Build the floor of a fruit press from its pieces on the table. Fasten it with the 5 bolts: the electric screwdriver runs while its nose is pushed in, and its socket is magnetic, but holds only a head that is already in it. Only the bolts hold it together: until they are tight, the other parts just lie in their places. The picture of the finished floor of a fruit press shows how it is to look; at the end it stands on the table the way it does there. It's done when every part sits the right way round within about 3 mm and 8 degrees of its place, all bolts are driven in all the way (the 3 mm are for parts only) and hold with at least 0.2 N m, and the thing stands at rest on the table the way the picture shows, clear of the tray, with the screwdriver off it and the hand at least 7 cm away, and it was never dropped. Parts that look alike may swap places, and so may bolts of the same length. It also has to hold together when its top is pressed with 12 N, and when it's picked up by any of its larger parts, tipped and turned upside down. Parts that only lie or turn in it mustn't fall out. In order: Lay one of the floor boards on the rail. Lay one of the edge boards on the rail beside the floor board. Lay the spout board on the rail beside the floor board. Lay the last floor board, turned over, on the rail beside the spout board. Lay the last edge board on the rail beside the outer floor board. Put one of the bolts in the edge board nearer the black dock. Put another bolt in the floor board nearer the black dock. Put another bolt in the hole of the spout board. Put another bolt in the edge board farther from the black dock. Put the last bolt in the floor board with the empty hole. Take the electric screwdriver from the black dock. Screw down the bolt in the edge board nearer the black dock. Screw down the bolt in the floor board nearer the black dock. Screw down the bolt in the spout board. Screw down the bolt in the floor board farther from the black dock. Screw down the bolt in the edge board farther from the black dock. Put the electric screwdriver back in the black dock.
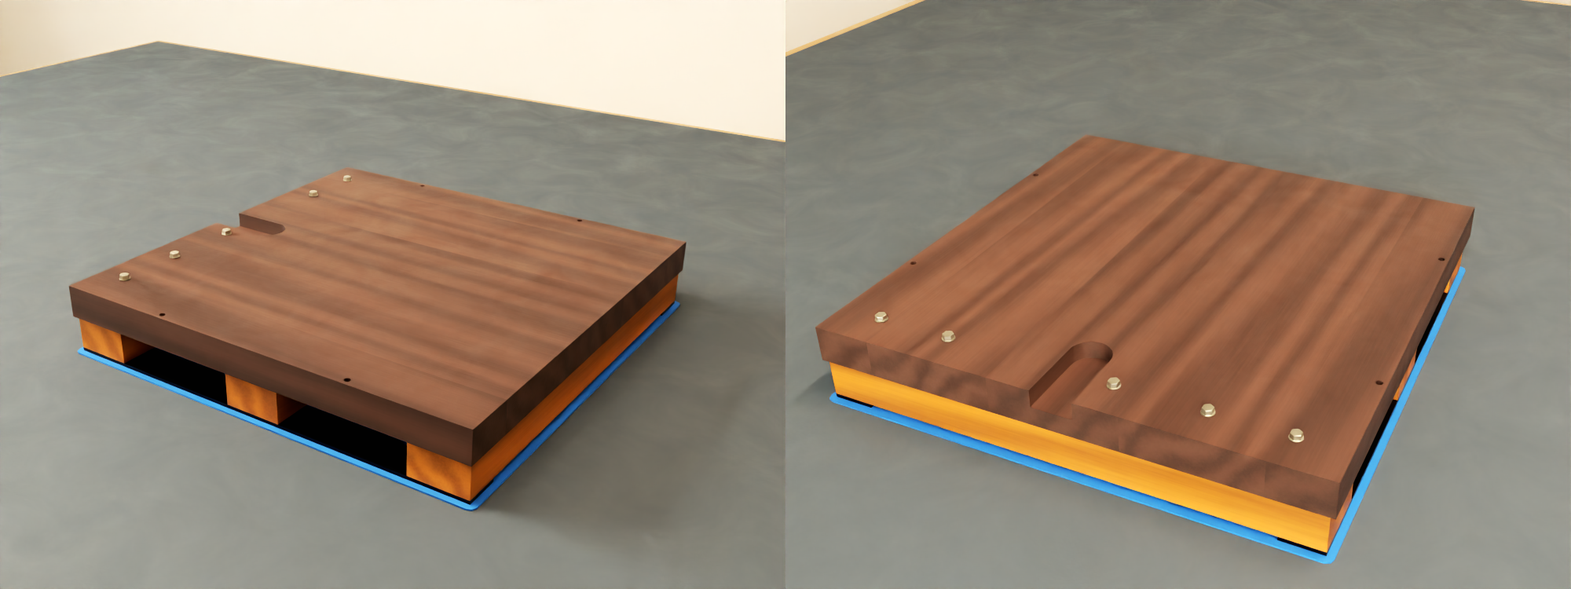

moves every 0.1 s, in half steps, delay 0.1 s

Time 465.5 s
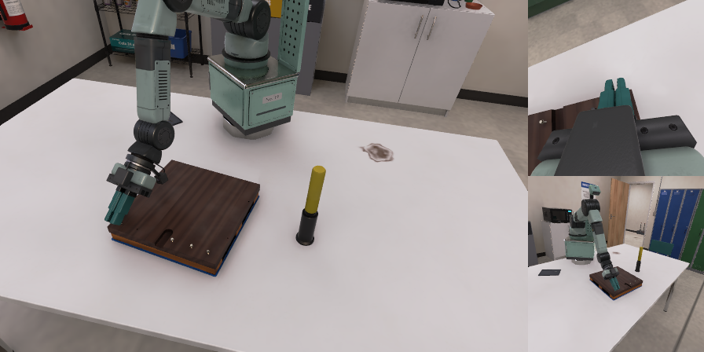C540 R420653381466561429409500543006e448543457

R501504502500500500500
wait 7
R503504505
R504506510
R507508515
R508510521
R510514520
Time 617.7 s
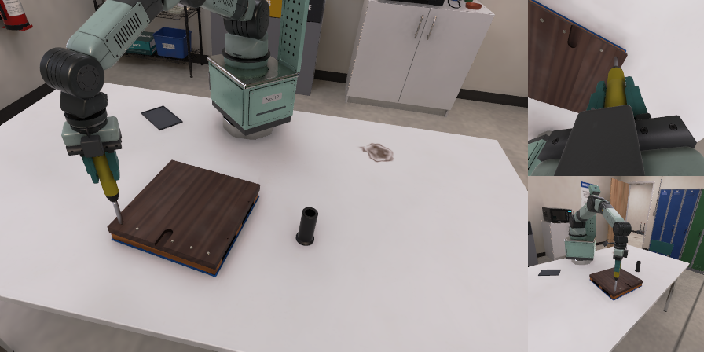C540 R423622386499600500405499469030e458538455

hold
hold
R500510500
hold
hold
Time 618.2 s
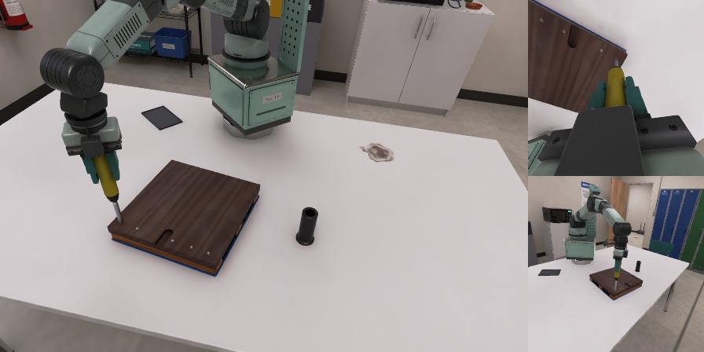C540 R423622386500600500405500469030e458538455

hold
R503510501
hold
hold
hold
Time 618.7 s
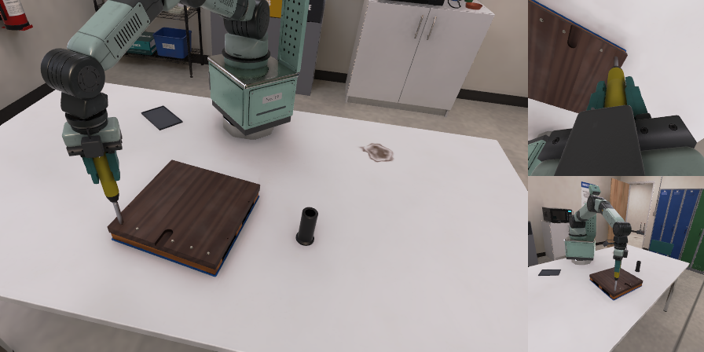C540 R423622386499600500405499469030e458538455

hold
hold
R501510502
hold
hold
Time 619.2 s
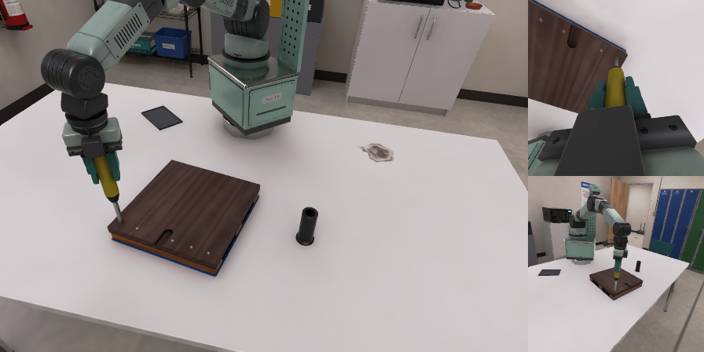C540 R423622386499600500405499469030e458538455

R500510500
hold
hold
hold
hold
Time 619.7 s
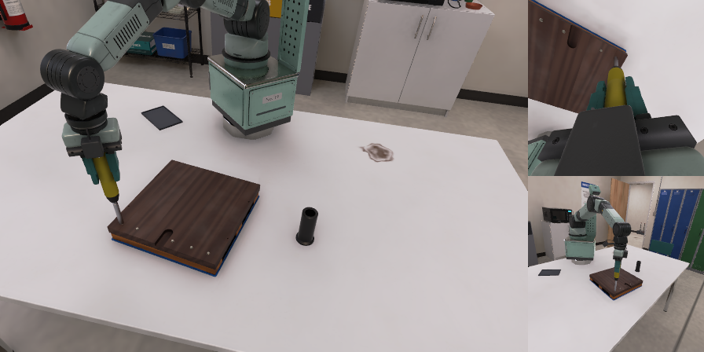C540 R423623386500600500405500469030e458538455

R500510500
hold
R503510501
hold
hold
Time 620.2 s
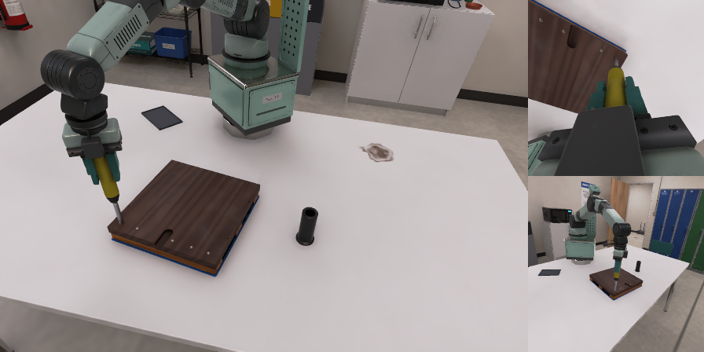C540 R423623386499600500405499469030e458538454

R501510502
hold
hold
hold
R503510501
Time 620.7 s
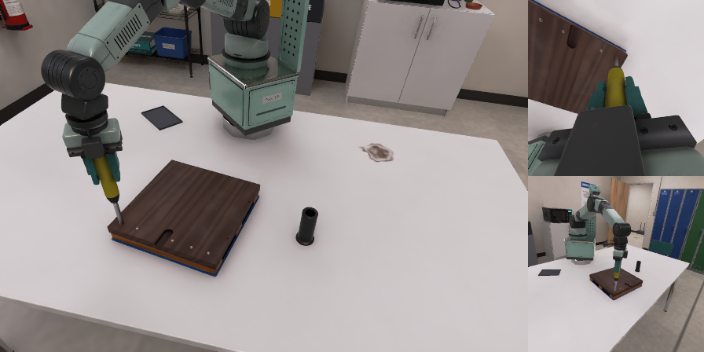C540 R423623386499600500405499469030e458538455

hold
R500512500
hold
hold
R503510501
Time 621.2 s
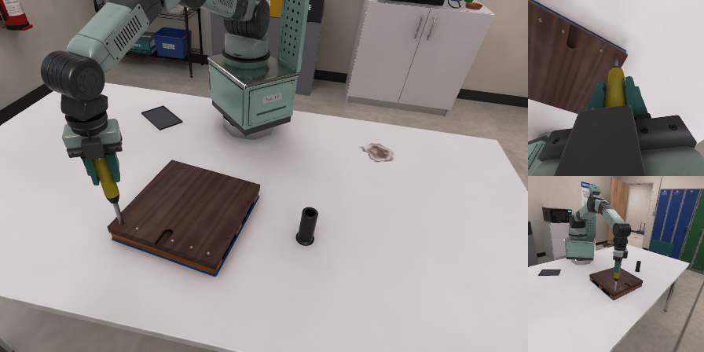C540 R423623386500600500405500469030e458538454

hold
hold
hold
hold
hold
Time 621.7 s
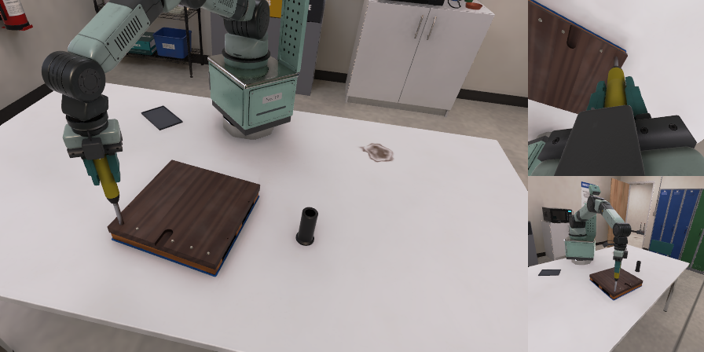C540 R423623386499600500405499469030e458538454

hold
hold
hold
hold
hold
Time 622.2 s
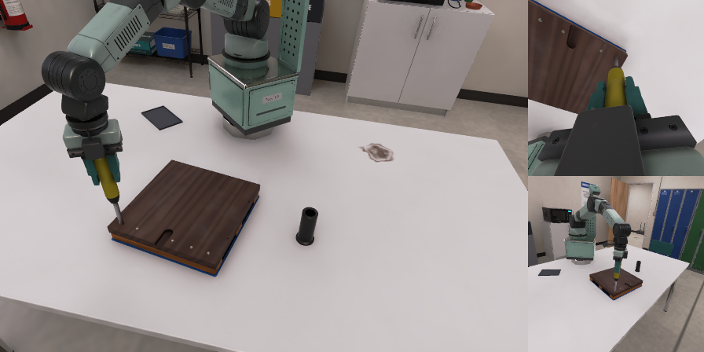C540 R423623386499600500405499469030e458538454

hold
hold
hold
hold
hold
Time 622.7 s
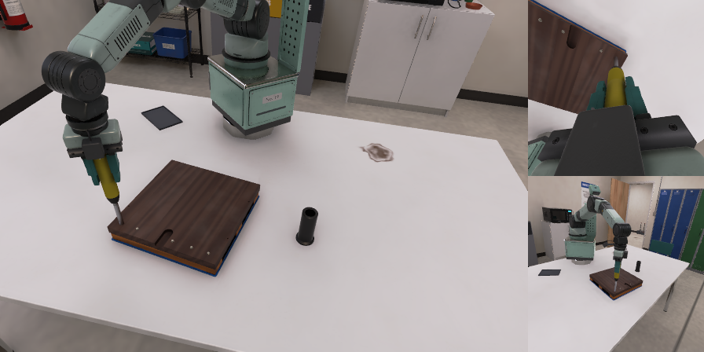C540 R423623386499600500405499469030e458538454

hold
hold
R503508501
R500502500
R500494500
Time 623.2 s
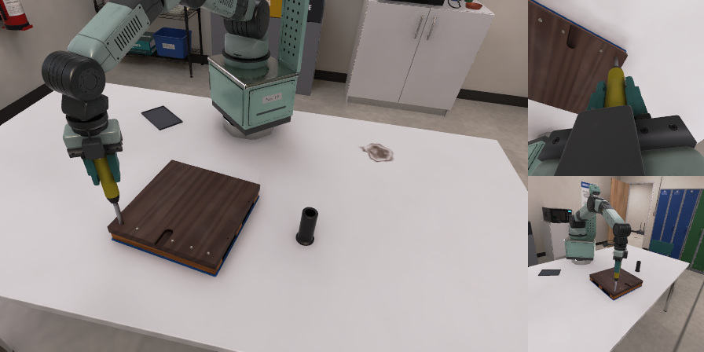C540 R423623386499600500405499469030e458538454

R501486502
R503472501
R502448499
R504436500e514476508
R515430502
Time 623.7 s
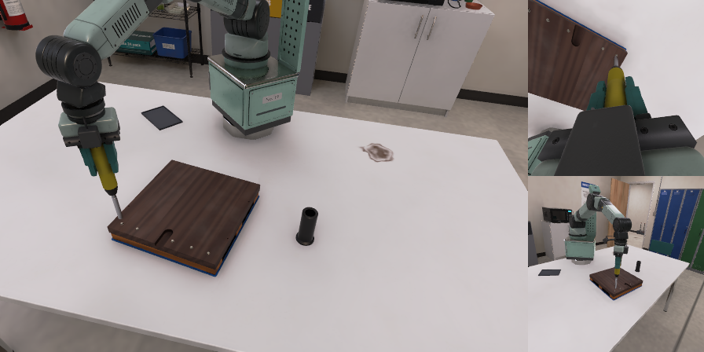C540 R424614386500600500405500469030e459534456

R536436501
R560460503
R583482501
R597494501
R604498502
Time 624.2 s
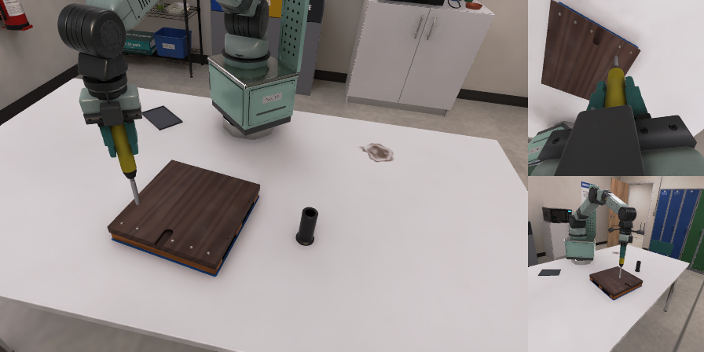C540 R442604386500600500405500469030e470523459

R604498504
R602496505
R606496505
R603498503
R602498501
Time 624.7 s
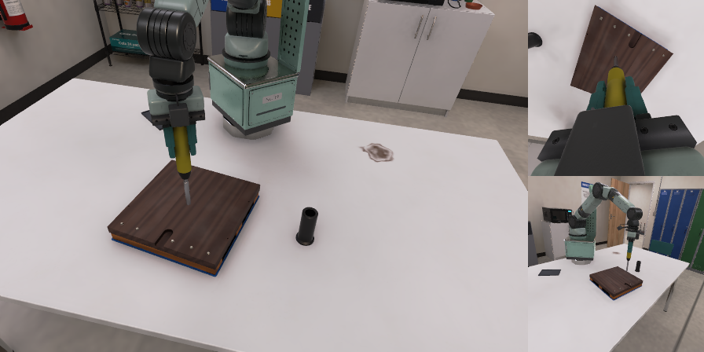C540 R470604388500600500405500469030e484516462

R600496502
R601496504
R601498504
R604500504e556500503
R608502504
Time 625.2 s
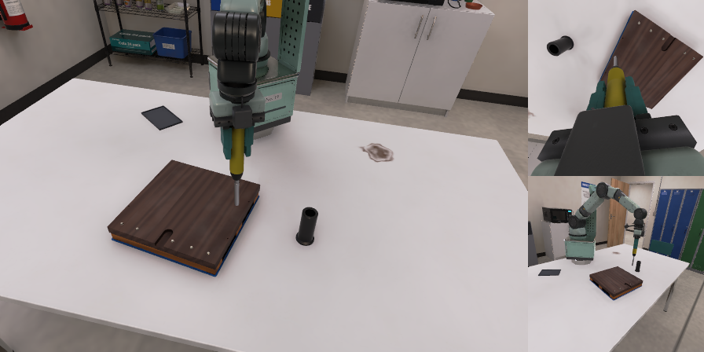C540 R498604389500600500405500469030e498514464

R604502502
R602502501
R605500503
R601498504
R585496501
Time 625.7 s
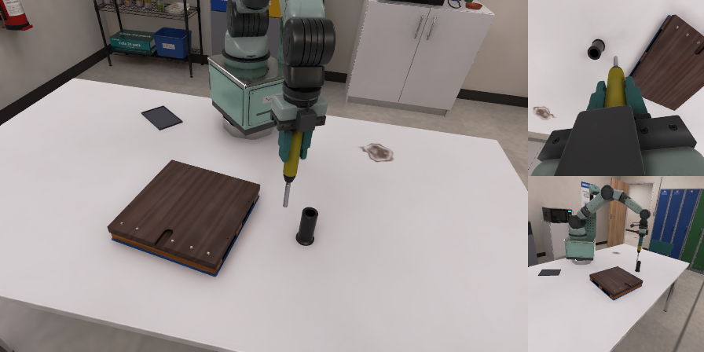C540 R527605390500600500405500469030e511517464

R564498501
R540498501
R523498500
hold
R502500499
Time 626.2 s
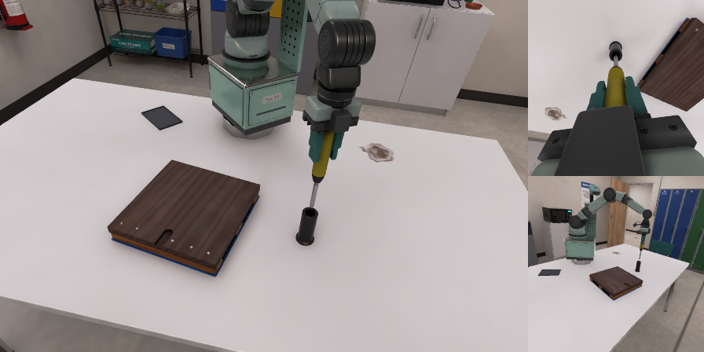C540 R537605390500600500405500469030e516519464

hold
R500498500
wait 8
R500500500
R500506500
R500514500
R500528500
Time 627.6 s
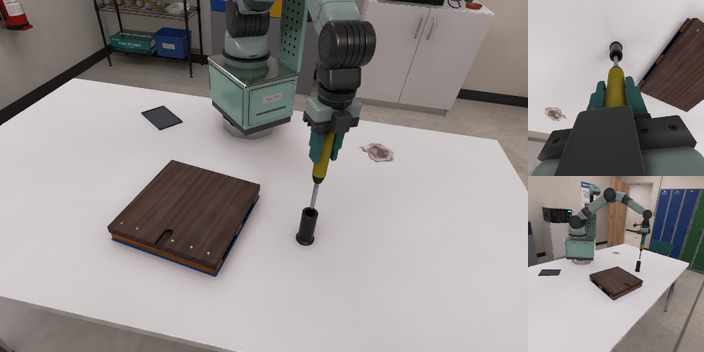C540 R537606390500600500405500469030e516520463

R499540498
R499550498
R500556500
R500558500
R500558500
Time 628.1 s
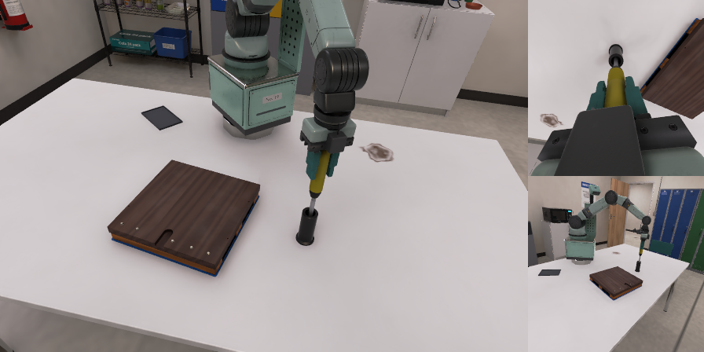C540 R537619389500600500405500469030e517525460

R500548500
R498536501
R498526501
R498520501
R500516500
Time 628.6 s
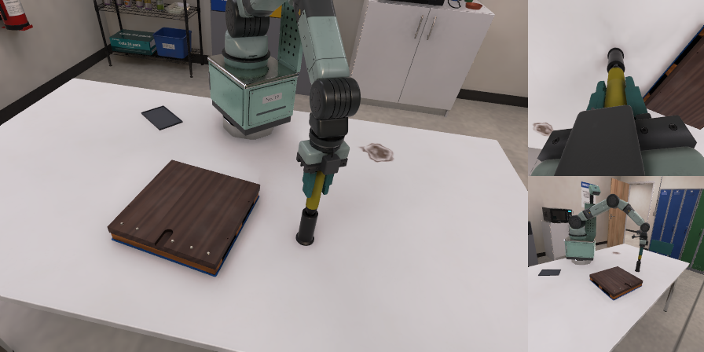C540 R537631390500600500405500469030e518530457

R500512500
R500506500
hold
hold
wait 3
R499502498498500501518
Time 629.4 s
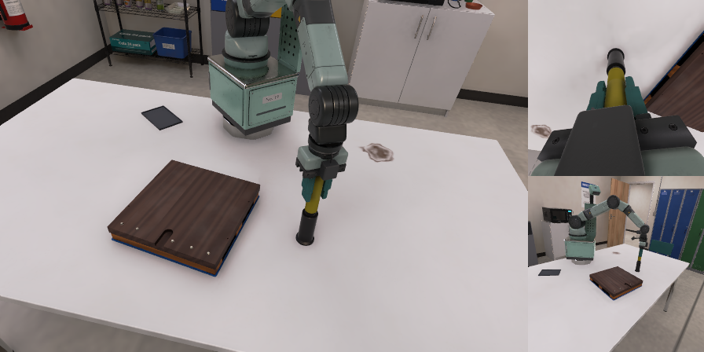C540 R537633390500600500405500469030e518531456

hold
hold
hold
hold
R501494502
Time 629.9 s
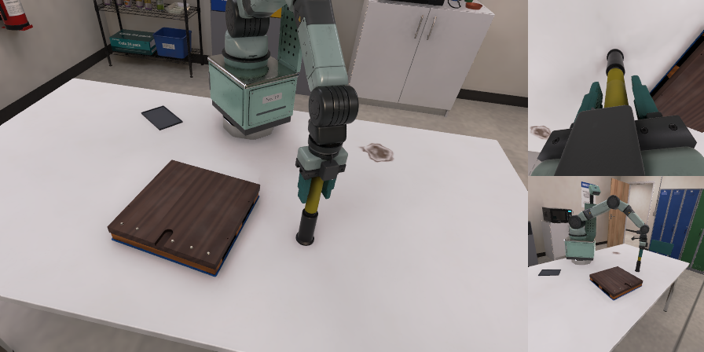C540 R537633390500600500405499469048e518531456

R503484501
R503462501
R501442502
R500428500e499468522
R500420500
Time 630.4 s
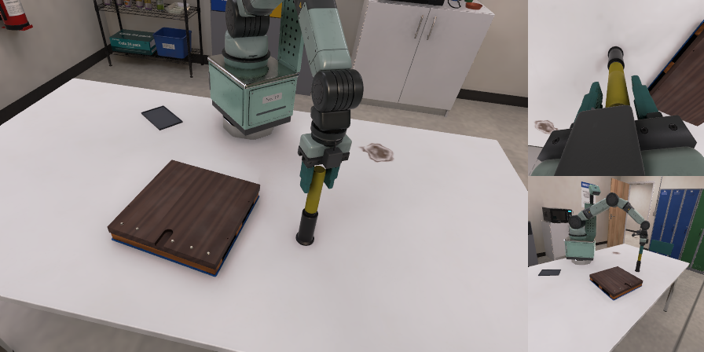C540 R537621390500600499405499469048e518525460

R501422502
R500430500
R500446500
R500470500
R500486500
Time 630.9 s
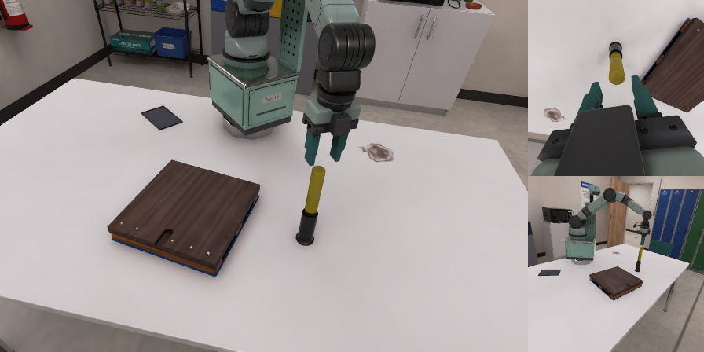C540 R537605390500600499405499469048e516519464

hold
hold
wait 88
R500498500500502500500
R500498500500506500500
R499498498500514500500
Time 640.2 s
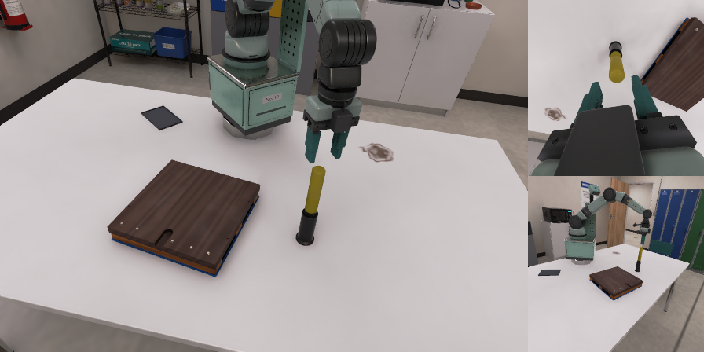C540 R537604390500600500405499470048e516519464

R499496498500524500500
R500494500500532500500
R501494502500534500500
R498494501500530500500
R500496500500522500500
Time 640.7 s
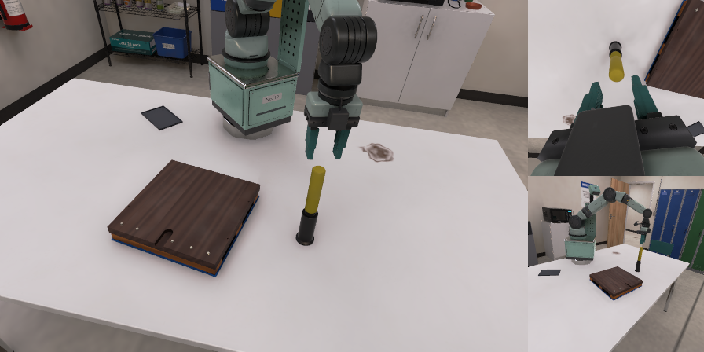C540 R537603390499600500400499495048e518518465

R500498500500512500500
hold
hold
hold
hold
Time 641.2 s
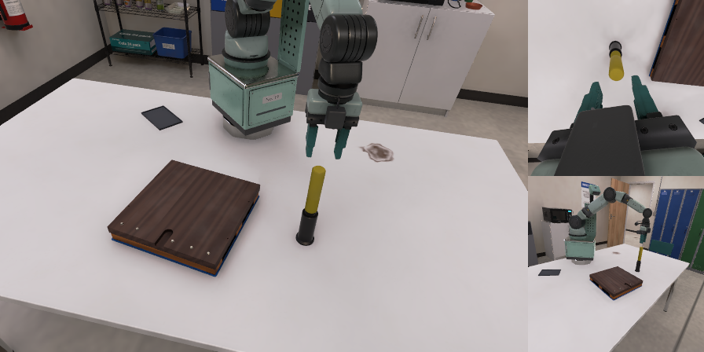C540 R537603390499600500400499503048e518518465

hold
hold
hold
hold
hold
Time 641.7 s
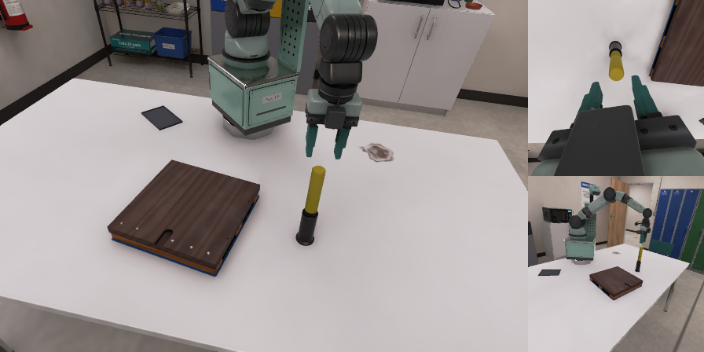C540 R537603390499600500400499503048e518518465

done
